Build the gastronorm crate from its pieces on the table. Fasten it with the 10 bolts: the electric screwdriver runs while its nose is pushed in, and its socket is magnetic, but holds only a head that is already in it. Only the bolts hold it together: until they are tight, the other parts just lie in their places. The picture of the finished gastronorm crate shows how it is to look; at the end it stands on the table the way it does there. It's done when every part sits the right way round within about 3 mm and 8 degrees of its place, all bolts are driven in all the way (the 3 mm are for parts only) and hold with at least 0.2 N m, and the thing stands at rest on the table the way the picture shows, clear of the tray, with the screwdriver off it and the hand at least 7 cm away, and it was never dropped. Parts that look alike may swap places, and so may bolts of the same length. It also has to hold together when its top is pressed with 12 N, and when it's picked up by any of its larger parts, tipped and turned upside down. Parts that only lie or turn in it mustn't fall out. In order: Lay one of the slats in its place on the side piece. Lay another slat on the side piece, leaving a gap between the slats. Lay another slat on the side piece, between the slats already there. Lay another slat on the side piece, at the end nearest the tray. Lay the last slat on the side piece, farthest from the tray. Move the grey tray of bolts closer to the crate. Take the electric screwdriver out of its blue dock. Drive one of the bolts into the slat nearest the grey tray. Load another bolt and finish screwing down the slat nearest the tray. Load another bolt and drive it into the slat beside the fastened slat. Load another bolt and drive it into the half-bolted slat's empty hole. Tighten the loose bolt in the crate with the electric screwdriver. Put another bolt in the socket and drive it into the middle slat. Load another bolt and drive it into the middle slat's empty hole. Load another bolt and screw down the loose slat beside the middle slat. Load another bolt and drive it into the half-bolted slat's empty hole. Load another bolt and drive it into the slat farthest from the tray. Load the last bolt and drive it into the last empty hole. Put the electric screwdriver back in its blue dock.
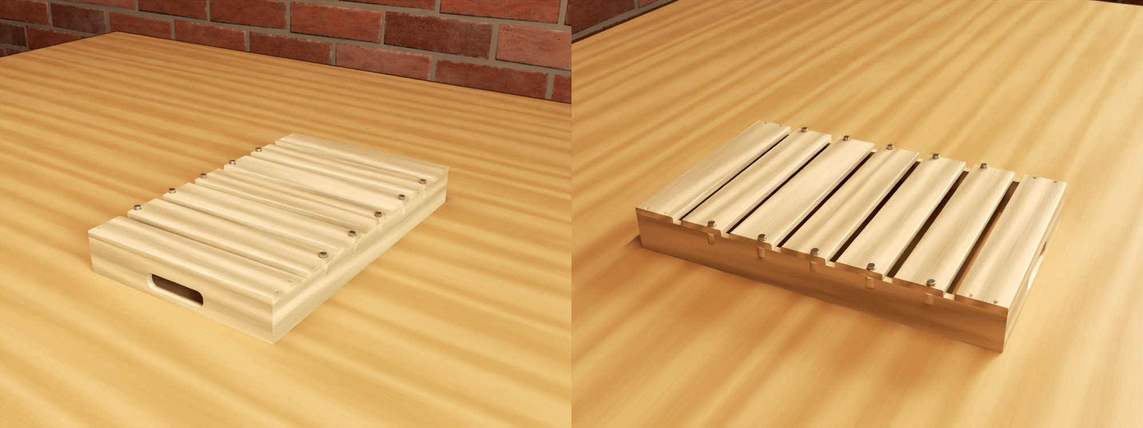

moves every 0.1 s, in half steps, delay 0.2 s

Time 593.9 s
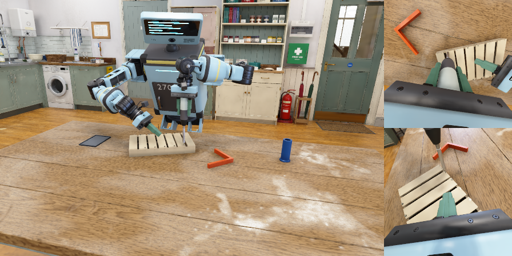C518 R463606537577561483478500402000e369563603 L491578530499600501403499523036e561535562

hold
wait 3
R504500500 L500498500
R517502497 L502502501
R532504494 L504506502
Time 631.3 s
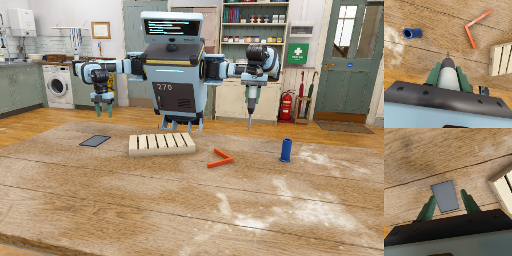C518 R382596580502600501597499475060e333538640 L571563533499600501403499523036e604534597

L594488456
L594486456
L585488460
L572488465
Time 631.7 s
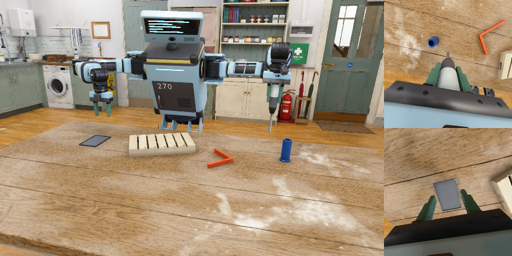C518 R380596580499600501597501477060e333536641 L592560523499600501403499523036e603532596

L552490473
L535492480
L517494488
Le498492499
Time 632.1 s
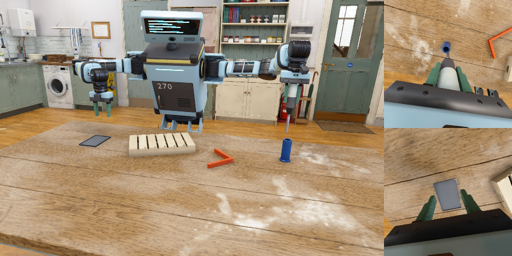C518 R381596580499600501597501477060e333536641 L607559517499600501403499523036e599530590

hold
hold
hold
hold
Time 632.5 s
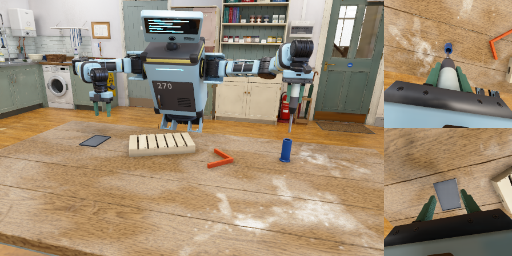C518 R381596580499600501597501477060e333536641 L608558516500600500403500523036e598529589

hold
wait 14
L500504500
L498522499
L498542499
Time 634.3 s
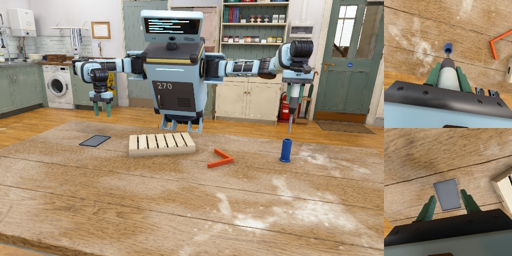C518 R381596580499600501597501477060e333536641 L608558516500600500403500523036e598529589

L500554500
L501558503
L499558502
L498556499
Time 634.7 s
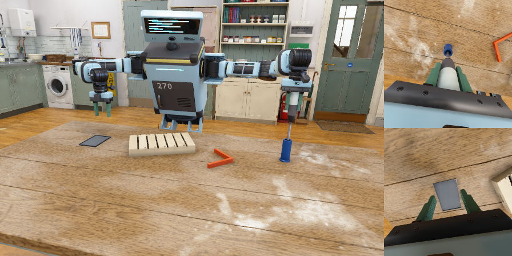C518 R381596580499600501597501477060e333536641 L608569516500600501403500523036e599532590

L500552500
L499546502
L499534502
L500524500
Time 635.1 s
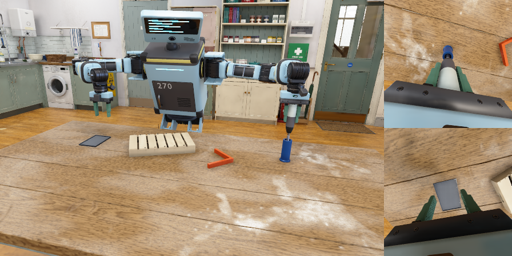C518 R381596580499600501597501477060e333536641 L608581516500600501403500523036e601537592

L500520500
L500522500
L500522500
L500516500
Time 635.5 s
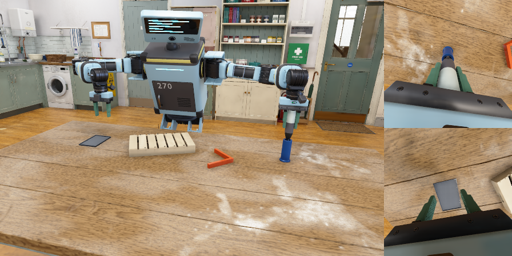C518 R381596580499600501597501477060e333536641 L608587516500600501403500523036e601539593

L499506502
hold
hold
hold
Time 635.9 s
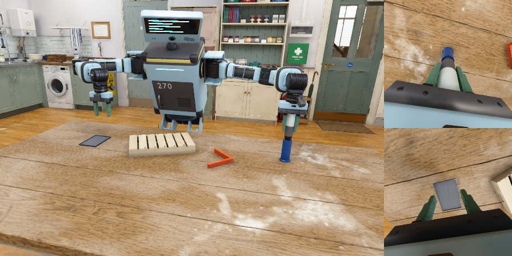C518 R381596580499600501597501477060e333536641 L608591516500600500403500523036e601540593

L500498500
L500500500500500500529
hold
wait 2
L500494500
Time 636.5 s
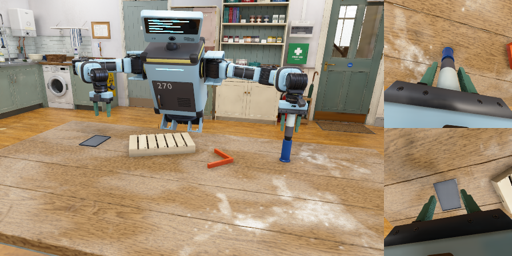C518 R380596580499600501597501477060e333536641 L608591516500600500403500523057e601540593

L500474500
L500452500
L500432500
L500424500e495472493
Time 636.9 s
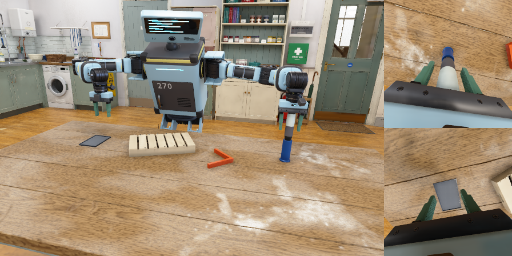C518 R381596580499600501597501477060e333536641 L608588516500600501403500523065e601539593

L500424500
L498432499
L498448499
L503466499
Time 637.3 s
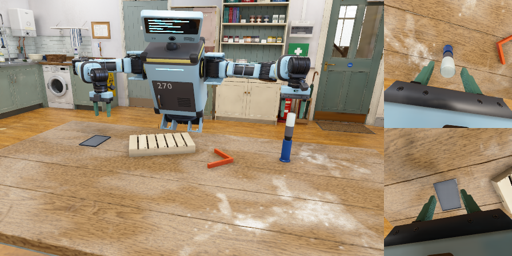C518 R380596580499600501597501477060e333536641 L608572516500600500403500523065e600534591

L503484499
L500496500
hold
hold
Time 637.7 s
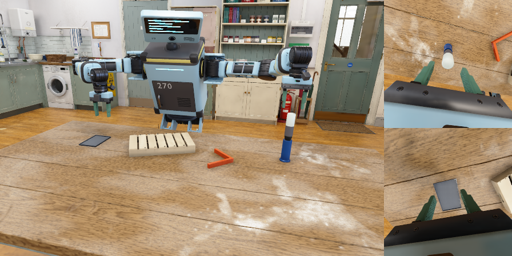C518 R380596580499600501597501477060e333536641 L608564516500600500403500523065e599531590

hold
hold
hold
hold
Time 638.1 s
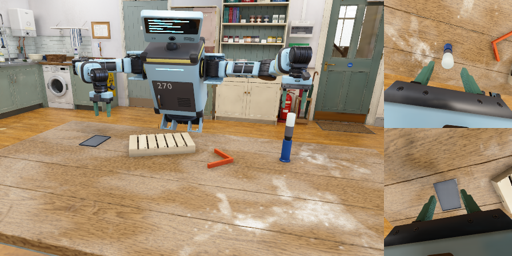C518 R381596580499600501597501477060e333536641 L608564516500600500403500523065e599531590

hold
hold
hold
hold
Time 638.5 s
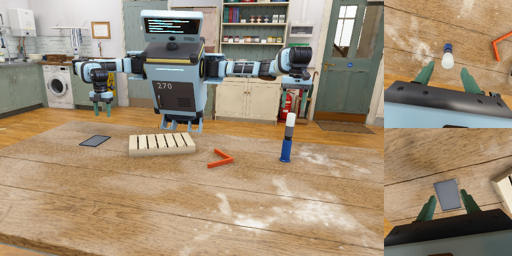C518 R380596580499600501597501477060e333536641 L608564516500600500403500523065e599531590

done
